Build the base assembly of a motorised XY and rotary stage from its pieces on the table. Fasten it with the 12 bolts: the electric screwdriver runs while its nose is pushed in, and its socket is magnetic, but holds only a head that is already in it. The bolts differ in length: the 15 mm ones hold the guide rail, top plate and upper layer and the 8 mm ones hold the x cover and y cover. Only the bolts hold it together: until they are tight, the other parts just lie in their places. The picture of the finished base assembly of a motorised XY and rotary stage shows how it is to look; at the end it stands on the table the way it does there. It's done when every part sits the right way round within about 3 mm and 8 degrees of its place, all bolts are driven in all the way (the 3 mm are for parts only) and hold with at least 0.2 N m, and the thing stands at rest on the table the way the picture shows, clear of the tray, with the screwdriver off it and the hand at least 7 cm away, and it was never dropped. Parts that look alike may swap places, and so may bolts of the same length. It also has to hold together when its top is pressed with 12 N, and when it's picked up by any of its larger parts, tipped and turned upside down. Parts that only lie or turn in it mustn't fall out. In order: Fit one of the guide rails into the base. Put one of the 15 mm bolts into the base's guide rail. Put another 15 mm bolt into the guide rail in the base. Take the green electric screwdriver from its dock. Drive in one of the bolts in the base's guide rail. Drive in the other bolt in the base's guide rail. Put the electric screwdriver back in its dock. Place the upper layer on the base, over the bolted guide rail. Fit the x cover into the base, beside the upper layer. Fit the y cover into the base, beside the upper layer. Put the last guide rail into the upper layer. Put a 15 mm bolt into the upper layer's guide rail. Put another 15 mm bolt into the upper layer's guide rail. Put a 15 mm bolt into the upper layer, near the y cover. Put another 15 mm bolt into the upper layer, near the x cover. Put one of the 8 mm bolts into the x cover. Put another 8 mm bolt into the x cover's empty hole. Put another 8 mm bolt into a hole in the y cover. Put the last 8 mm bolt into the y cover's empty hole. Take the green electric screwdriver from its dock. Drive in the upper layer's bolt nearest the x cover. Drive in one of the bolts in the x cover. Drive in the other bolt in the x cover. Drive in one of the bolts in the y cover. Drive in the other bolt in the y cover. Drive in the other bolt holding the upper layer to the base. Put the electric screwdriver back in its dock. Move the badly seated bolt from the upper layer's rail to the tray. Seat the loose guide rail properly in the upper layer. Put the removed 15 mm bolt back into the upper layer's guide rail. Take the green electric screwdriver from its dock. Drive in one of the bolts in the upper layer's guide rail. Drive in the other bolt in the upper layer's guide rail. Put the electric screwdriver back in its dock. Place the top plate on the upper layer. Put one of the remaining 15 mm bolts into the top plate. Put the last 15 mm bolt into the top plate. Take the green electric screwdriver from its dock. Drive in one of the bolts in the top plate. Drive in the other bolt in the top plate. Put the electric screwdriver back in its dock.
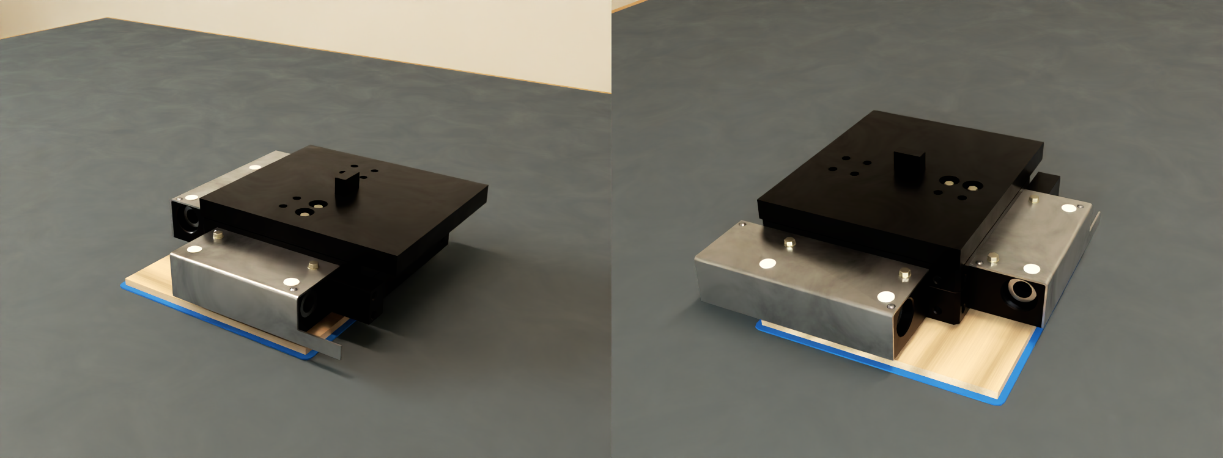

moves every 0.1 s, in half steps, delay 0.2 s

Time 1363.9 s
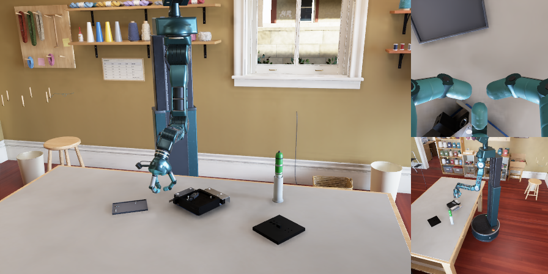C518 R444684634496600505552498585020t500481636i516509636m484509636e465631713

R407516488503516505500
R421520490503514505500
R451528496
R475530498499504502500
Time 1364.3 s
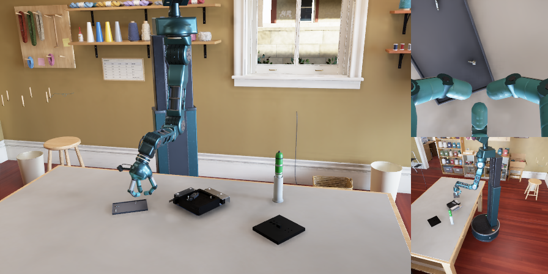C518 R424687632494600507562498578020t500481636i516509636m484509636e460629705

R494522500
hold
hold
hold
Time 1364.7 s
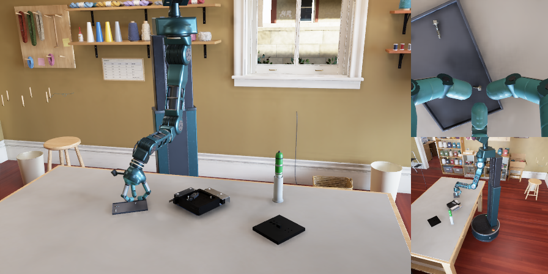C518 R419692631493599508564498577020t500481636i516509636m484509636e457628702

hold
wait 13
R500502500t500505500i496498500m504498500
R502508501t500502499i497498498m502499499
R501512503t500502499i497498498m503498498
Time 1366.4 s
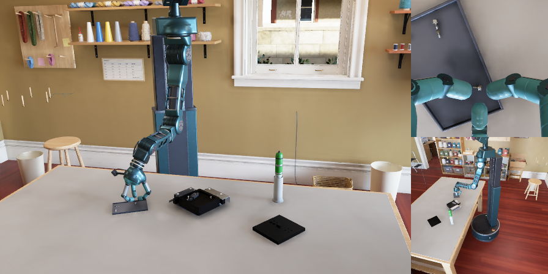C518 R419692631493599507564499577020t500481636i515509636m484509636e457628702

R501514503t500502499i497498498m502499498
R500514500
R500514500i499499500m501499500
R500510500
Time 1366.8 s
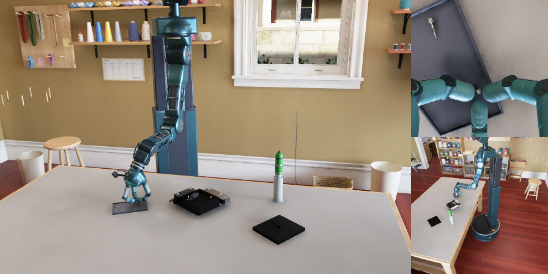C518 R419694631493599508564499577011t500485635i511507635m488507634e457628702

Rm501499500
Rt500501500i499500500
hold
hold
Rt500501500i499499500m501499500
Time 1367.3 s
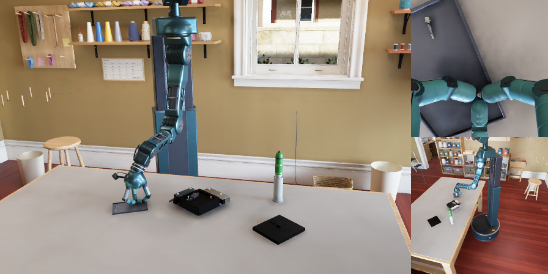C518 R419696631493599507564499577008t500487635i510506635m489506634e457628702

hold
hold
Rt500501500
hold
Ri499500500m501499500
hold
hold
Rt500501500i499499500
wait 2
Rm501499500
Rt500501500
hold
Ri499499500
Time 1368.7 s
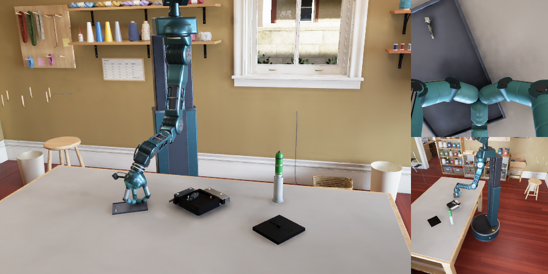C518 R419696631493599507564499577003t500489635i508505634m491505634e457628702

hold
hold
hold
Rt500501500
